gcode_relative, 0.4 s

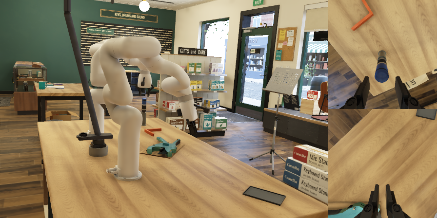R 422 -260 939, 22 -21 -95, -70 -71 0, 14. L 479 595 1009, 0 0 -100, -87 50 0, 52. Camera -349 -1552 1293, 42 89 -17, 91 -41 6

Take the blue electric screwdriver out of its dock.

T1 G91 G1 X6.7 Y-60.1 Z19.7 A10.2 B10.2 C1.2 S13.5
T2 G91 G1 X-0.1 Y0.0 Z0.0
